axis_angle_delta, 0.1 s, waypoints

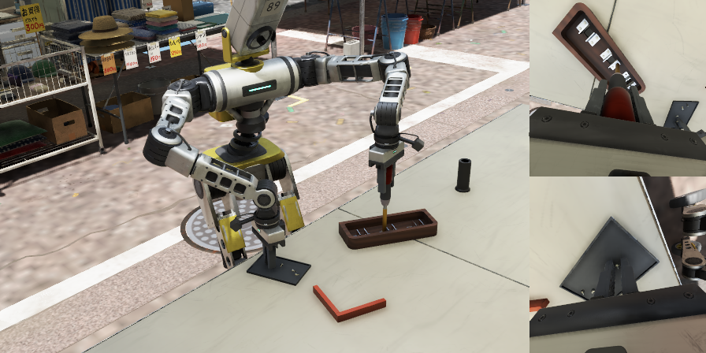R 461 -186 16, 0 0 -100, -100 7 0, 11. L 525 156 173, 1 0 -100, 36 -93 0, 34. Base. Camera 1668 -807 930, -80 41 -43, 48 87 -6

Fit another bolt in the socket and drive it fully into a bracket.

right position: -0.1 0.7 0.0; rotation: -0.15 0.99 0.00 0.3
left position: 0.0 0.0 0.1; gripper: 2.5
base: 0.0 0.0 0.0
